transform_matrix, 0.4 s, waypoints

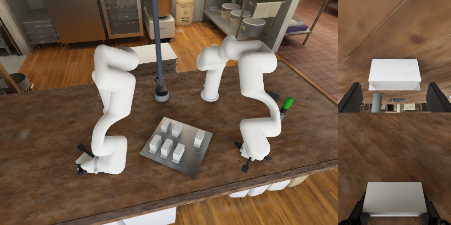R 428 -460 797, -54 -64 -55, -76 65 0, 66. L 565 344 811, -40 38 -84, -70 -72 1, 89. Camera 989 -171 1624, -68 16 -71, 22 98 0
right matrix: -0.353 -0.763 -0.542 0.428 -0.416 0.647 -0.639 -0.460 0.838 -0.001 -0.546 0.797; gripper: 0.066
left matrix: 0.598 -0.696 -0.398 0.565 -0.584 -0.718 0.379 0.344 -0.550 0.006 -0.835 0.811; gripper: 0.089

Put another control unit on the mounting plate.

right matrix: -0.353 -0.764 -0.540 0.427 -0.417 0.645 -0.640 -0.460 0.838 0.000 -0.546 0.795; gripper: 0.056
left matrix: 0.594 -0.701 -0.395 0.560 -0.587 -0.714 0.382 0.350 -0.549 0.005 -0.836 0.789
